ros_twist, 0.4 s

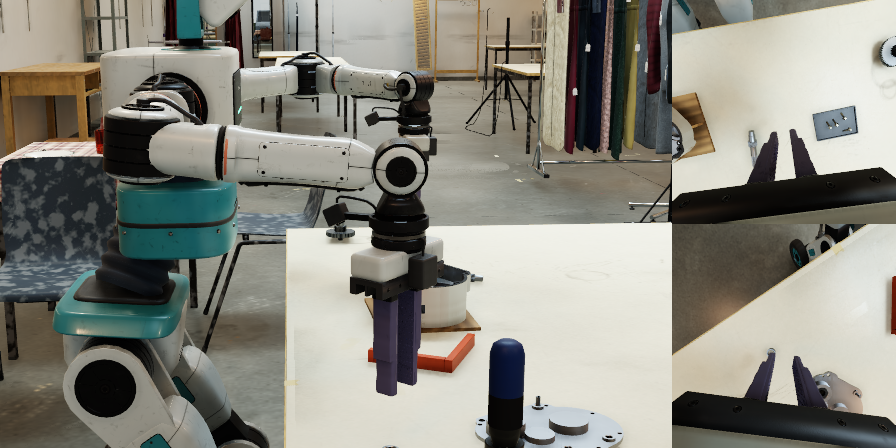R 361 -585 88, 0 1 -100, 65 76 1, 32. L 480 251 117, 0 0 -100, 0 100 0, 22. Base. Camera 242 -1693 519, 4 98 -21, 100 -4 -1

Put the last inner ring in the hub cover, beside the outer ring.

right_twist: {linear: {x: -0.001, y: -0.084, z: -0.061}, angular: {x: -0.01, y: 0.00, z: -0.16}}
right_gripper: {position: 0.032}
left_twist: {linear: {x: 0.000, y: 0.000, z: 0.000}, angular: {x: 0.00, y: 0.00, z: 0.00}}
left_gripper: {position: 0.022}
cmd_vel: {linear: {x: 0.000, y: 0.000}, angular: {z: 0.000}}
